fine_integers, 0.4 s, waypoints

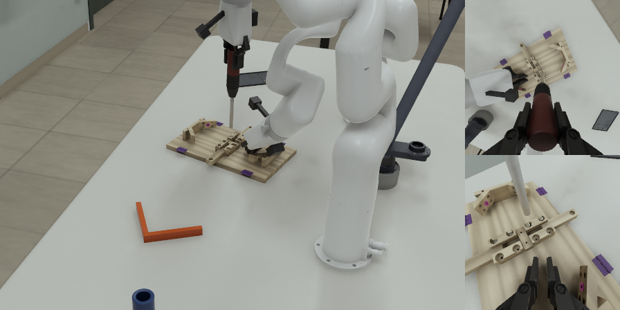R 335 -3 42, 48 -51 -71, -73 -69 0, 12. L 411 -49 268, 1 -1 -100, 69 -72 1, 34. Camera 65 1464 896, 19 -84 -51, -97 -24 4
33538,-317,4196,24439,-10573,10018,1157,41117,-4933,26796,29069,11656,29,3379

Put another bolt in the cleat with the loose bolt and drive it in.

33523,-524,3699,24450,-10566,10007,1127,41123,-4928,26905,29067,11655,31,0
